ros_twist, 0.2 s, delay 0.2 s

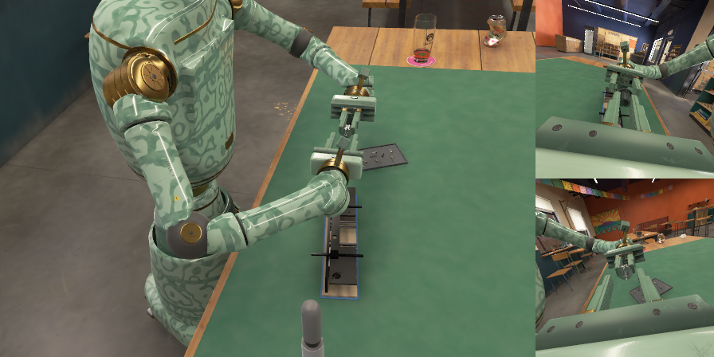R 466 -41 178, 0 100 0, 100 0 -1, 42. L 467 9 176, -1 -100 0, -100 1 1, 17. Base. Camera 616 -1026 856, -26 74 -62, 96 27 -9

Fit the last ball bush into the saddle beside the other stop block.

right_twist: {linear: {x: -0.002, y: 0.026, z: -0.001}, angular: {x: 0.00, y: 0.00, z: 0.00}}
right_gripper: {position: 0.042}
left_twist: {linear: {x: 0.000, y: 0.000, z: 0.000}, angular: {x: 0.00, y: 0.00, z: 0.00}}
left_gripper: {position: 0.000}
cmd_vel: {linear: {x: 0.000, y: 0.000}, angular: {z: 0.00}}
